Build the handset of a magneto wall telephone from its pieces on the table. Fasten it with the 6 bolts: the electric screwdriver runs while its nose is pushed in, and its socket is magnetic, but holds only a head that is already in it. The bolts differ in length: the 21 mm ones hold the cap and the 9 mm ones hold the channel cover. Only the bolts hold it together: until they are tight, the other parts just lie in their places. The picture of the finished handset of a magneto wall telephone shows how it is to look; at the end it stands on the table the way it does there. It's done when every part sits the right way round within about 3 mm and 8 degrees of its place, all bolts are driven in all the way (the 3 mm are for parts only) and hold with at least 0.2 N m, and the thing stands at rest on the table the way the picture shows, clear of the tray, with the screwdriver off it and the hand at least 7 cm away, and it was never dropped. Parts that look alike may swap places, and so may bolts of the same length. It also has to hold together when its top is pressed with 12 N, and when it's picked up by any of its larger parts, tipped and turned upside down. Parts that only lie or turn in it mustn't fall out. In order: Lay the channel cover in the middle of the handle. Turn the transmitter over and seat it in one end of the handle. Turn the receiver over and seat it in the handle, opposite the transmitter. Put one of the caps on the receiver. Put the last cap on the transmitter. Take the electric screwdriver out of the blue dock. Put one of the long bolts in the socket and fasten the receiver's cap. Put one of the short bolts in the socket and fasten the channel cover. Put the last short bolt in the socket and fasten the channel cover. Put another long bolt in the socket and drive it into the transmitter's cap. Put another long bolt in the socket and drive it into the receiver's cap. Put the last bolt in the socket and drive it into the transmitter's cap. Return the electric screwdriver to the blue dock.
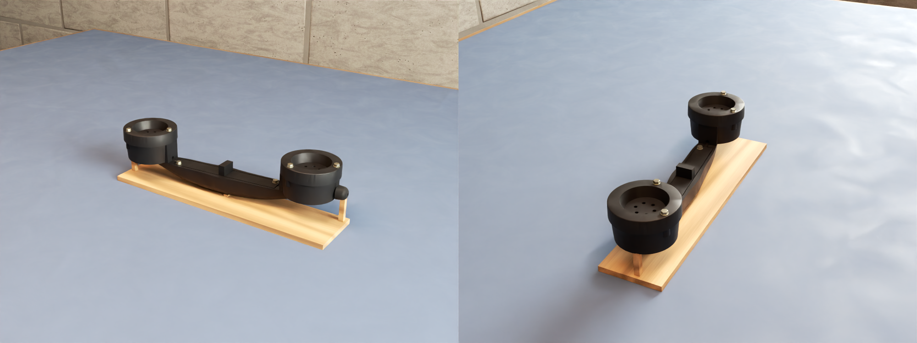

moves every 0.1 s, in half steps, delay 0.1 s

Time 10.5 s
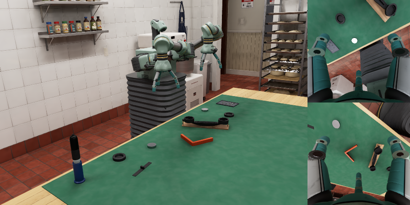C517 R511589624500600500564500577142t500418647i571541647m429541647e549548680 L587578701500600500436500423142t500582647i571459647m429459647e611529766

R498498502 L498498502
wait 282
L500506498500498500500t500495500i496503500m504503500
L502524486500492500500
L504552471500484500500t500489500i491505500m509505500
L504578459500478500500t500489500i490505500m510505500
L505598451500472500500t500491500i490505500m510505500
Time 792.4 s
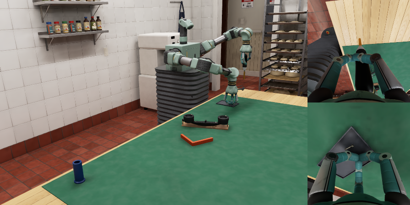C517 R642662751500600500459500409000t500492633i507504633m493504633e583580720 L688597827499600500597501475030t500491637i494483642m459503643e681539897

hold
Rt500497500i503502500
R496496501
R492486499
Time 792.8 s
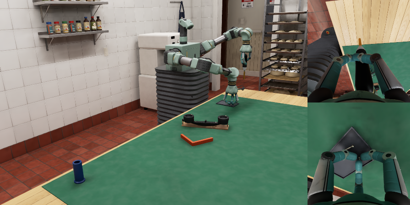C517 R642662751500600500459500409011t500486633i512507632m488507632e583580720 L688597827499600500597501475030t500491637i494483642m459503643e681539897

R484474498
R473470498
R465474497
R469484496
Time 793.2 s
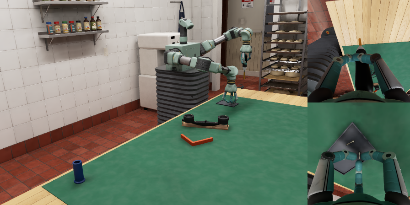C517 R640658751500600500459500409012t500486633i512507633m488507633e581578719 L688597827499600500597501475030t500491637i494483642m459503643e681539897

hold
R492496499
hold
hold
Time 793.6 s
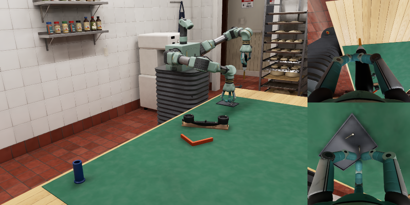C517 R637657751500600500459500409012t500486633i512507633m488507633e579576717 L688597826499600500597501475030t500491637i494483642m459503643e681539897

hold
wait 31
R496504499500498500500
R496512499500494500500
R493522497500492500500
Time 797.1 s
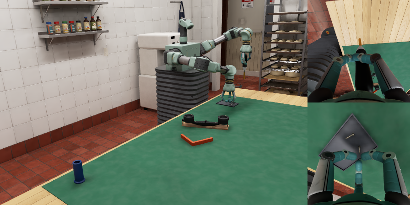C517 R637658751500600500459500409012t500486633i512507633m488507633e579576717 L688597827499600500597501475030t500491637i494483642m459503643e681539897

R493526497500490500500
R493526497
R496524499
R496516501
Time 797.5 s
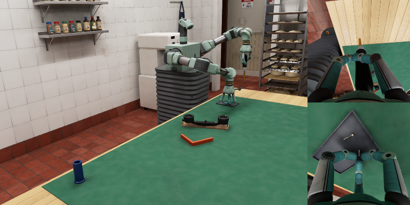C517 R636662750499600500464500407012t500486633i512507633m488507633e579579717 L688597827499600500597501475030t500491637i494483642m459503643e681539897

hold
R498506500m499500502
Rt500501500i499499500m498500503
Rt500502499i499499499m498500502
Rt500503498i496497497m501498500
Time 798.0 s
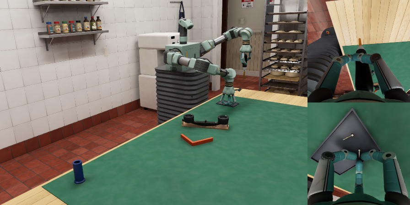C517 R636663750499600500464500407010t500487633i512507633m489507631e579580717 L688597827499600500597501475030t500491637i494483642m459503643e681539897

Rt500505497i494496495m504497498
Rt500505497i493496496m505496498
hold
Rt500503498
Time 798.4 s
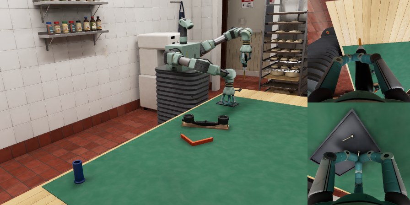C517 R636664750499600500464500407001t500490631i507505630m492504628e579580718 L688597826499600500597501475030t500491637i494483642m459503643e681539897

Rt500504498m502500500
Rt500503499
Rt500501501i499499500m500501502
Ri498498499
